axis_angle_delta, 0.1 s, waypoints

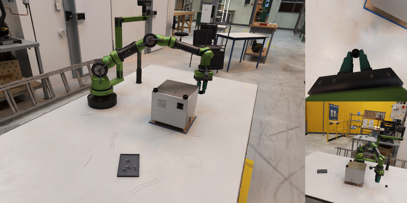R 505 281 99, 0 1 -100, -84 -55 -1, 23. Camera 752 -830 563, -40 80 -45, 88 47 5

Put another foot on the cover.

position: -0.6 -4.6 5.5; rotation: -0.05 0.04 1.00 6.8; gripper: 1.7
